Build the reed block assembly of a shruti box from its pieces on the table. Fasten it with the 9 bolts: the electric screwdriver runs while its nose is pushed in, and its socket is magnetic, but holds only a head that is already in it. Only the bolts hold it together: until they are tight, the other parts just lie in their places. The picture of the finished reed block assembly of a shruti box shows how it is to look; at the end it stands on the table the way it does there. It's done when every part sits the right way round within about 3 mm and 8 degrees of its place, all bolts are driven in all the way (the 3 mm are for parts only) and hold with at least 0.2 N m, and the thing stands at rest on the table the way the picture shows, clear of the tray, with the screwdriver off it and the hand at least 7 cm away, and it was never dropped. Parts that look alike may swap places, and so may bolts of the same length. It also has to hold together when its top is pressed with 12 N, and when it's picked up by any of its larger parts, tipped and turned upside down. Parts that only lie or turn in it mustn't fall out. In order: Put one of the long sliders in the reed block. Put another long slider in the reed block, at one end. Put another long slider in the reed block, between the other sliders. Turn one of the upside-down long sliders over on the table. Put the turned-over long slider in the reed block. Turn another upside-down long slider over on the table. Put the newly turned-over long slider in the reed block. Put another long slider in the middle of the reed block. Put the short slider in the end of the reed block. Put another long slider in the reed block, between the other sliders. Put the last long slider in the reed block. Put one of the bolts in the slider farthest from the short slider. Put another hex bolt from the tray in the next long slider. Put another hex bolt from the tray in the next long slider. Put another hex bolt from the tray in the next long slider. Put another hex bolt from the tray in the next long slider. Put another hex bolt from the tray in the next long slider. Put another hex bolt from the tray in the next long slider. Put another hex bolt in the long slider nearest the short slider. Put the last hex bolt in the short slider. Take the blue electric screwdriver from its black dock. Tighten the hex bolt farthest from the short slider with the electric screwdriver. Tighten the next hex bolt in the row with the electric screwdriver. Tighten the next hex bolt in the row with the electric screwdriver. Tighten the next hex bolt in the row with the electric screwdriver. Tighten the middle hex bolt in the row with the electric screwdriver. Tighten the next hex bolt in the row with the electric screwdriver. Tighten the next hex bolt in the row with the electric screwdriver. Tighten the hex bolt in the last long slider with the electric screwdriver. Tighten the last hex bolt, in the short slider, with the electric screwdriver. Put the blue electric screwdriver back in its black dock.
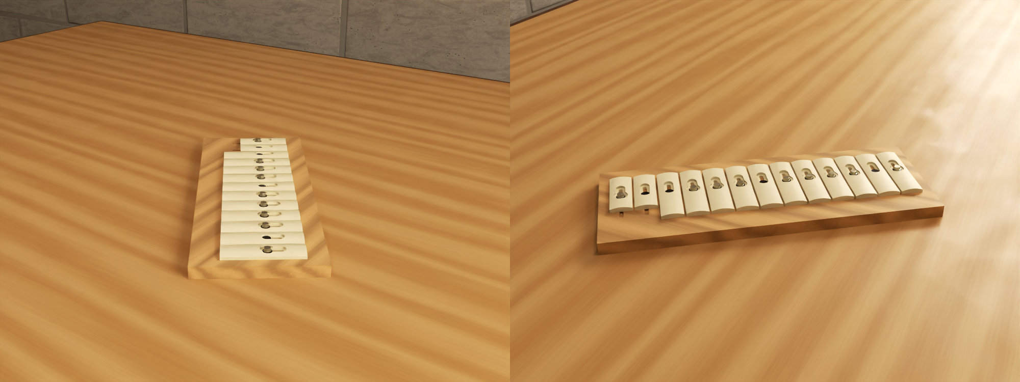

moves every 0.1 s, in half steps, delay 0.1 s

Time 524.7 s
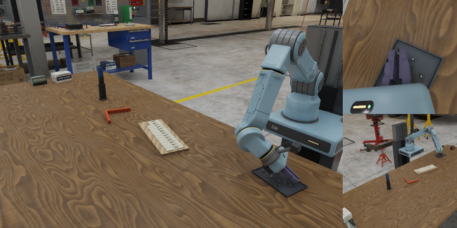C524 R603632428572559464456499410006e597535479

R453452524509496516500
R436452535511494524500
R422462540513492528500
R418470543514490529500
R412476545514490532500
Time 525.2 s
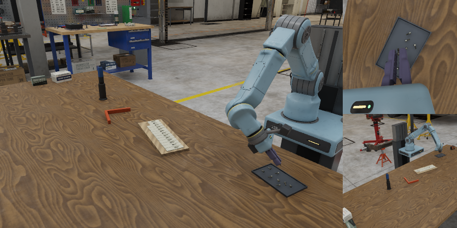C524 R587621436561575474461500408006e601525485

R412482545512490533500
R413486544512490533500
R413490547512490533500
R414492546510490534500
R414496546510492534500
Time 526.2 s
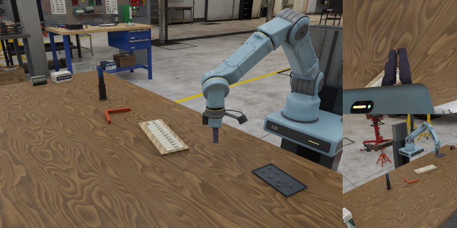C524 R540616461505600498479499402006e601522489

R414516548507490537500
R414520546506490535500
R416526544505492534500
R420534544505492534500
R436538535503494528500
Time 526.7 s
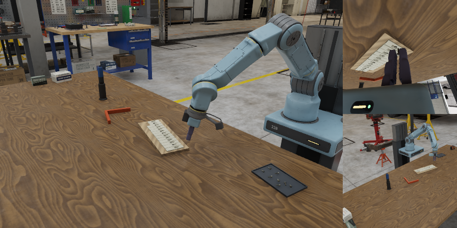C524 R516621473473596503487499401006e596526489

R452540526503494520500
R472536516502496513500
R488528507500498507500
R497516500
hold
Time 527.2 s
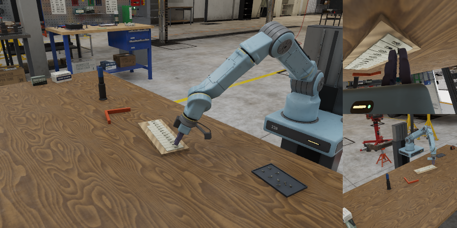C524 R507630478460592503491500400006e590532489

hold
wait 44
R502502499
R502504499
R502506499
R500504500500502500500
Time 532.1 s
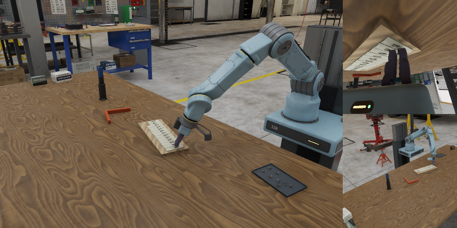C524 R507631478460592503491499400006e590533489

R500502500
hold
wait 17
R500504500
R500510500
hold
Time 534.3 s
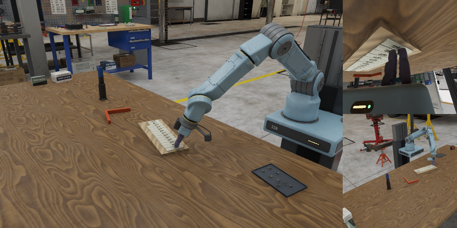C524 R507632478460592503490499400006e590533488

hold
hold
hold
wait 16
R500500500500500500504
hold
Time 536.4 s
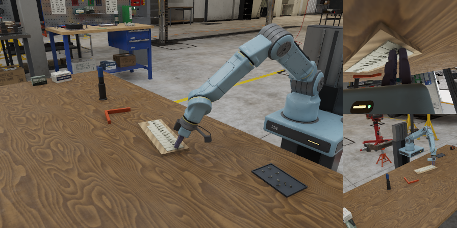C524 R507633478460592503490499400006e590534488

hold
hold
R500498497
R500494497
R500492500
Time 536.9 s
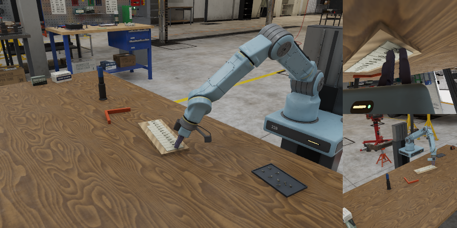C524 R507632478460592503490499400010e590534488

hold
hold
hold
hold
hold
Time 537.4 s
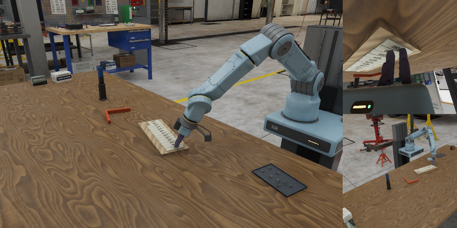C524 R507631478460592503490500400010e590533488

hold
hold
hold
hold
hold
